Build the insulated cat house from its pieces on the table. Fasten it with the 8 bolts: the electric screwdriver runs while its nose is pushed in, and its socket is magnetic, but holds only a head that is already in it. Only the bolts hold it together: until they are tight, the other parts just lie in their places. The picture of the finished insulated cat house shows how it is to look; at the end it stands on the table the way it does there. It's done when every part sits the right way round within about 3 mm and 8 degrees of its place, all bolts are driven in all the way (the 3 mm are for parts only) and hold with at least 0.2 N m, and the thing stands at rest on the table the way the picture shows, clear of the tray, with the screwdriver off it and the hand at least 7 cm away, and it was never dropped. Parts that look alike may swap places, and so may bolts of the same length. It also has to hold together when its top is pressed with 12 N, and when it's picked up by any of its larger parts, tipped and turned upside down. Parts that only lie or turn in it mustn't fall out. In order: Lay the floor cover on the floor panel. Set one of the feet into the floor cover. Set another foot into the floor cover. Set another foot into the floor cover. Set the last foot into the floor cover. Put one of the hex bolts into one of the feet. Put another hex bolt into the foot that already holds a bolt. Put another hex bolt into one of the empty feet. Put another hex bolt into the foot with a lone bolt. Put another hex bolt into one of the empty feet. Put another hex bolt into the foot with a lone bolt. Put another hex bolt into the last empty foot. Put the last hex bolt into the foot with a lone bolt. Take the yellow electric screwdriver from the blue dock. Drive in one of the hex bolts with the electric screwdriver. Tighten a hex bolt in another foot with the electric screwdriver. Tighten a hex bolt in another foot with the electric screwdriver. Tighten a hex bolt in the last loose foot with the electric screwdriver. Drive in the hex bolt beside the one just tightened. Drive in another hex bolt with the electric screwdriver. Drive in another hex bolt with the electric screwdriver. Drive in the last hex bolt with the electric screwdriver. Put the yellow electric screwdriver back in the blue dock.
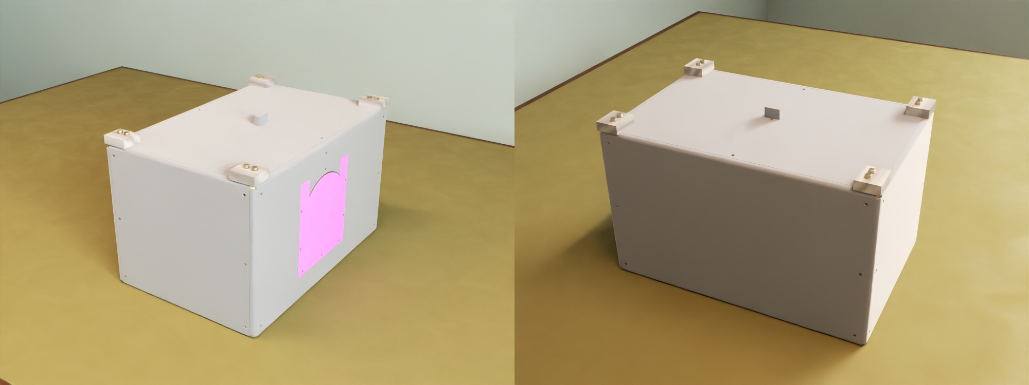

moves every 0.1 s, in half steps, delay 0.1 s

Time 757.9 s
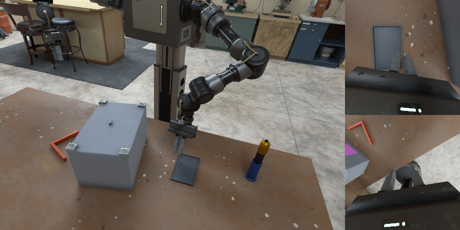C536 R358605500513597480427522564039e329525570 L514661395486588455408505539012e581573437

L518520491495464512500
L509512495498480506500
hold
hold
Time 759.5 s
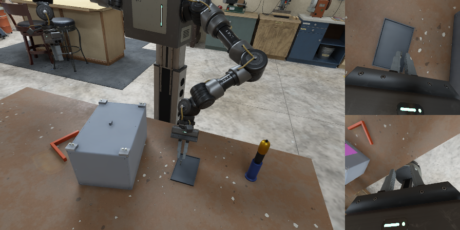C536 R357605500513597480427522564039e329525570 L516665394489587451403501523012e582576438

hold
hold
hold
hold
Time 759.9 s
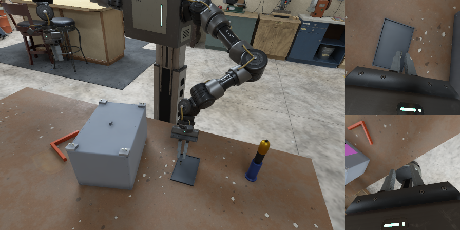C536 R357605500513597480427522564039e329525570 L516665394489587451403501523012e582576438

hold
hold
hold
hold
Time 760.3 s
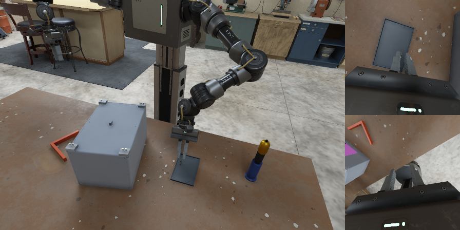C536 R357605500513597480427522564039e329525570 L516665394489587451403501523012e582576438

hold
hold
hold
hold
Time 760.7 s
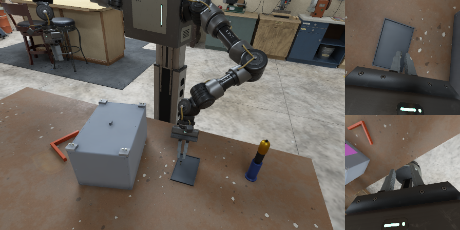C536 R357605500513597480427522564039e329525570 L516665394489587451403501523012e582576438

hold
hold
hold
hold
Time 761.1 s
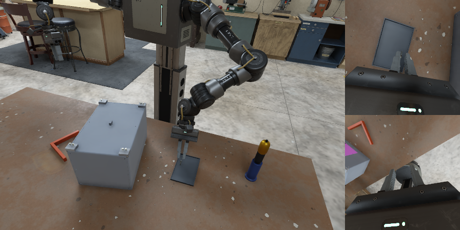C536 R357605500513597480427522564039e329525570 L516665394489587451403501523012e582576438

hold
hold
L502504501
L502508501e498496499
